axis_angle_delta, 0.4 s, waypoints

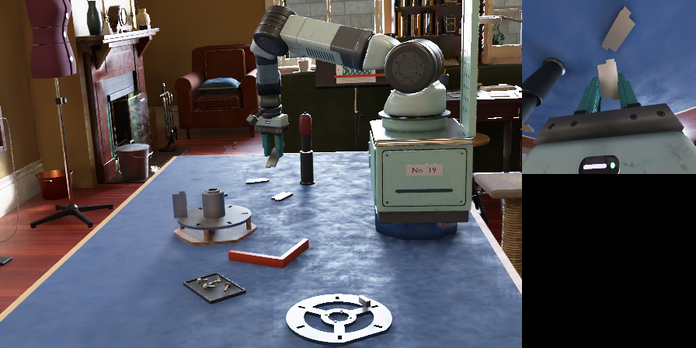R 385 -479 85, -1 -13 -99, 92 -40 4, 32. Camera 162 1527 528, 13 -96 -25, -99 -12 -5

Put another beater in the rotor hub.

position: 1.9 15.7 1.0; rotation: -0.84 0.23 0.49 21.2; gripper: 0.0
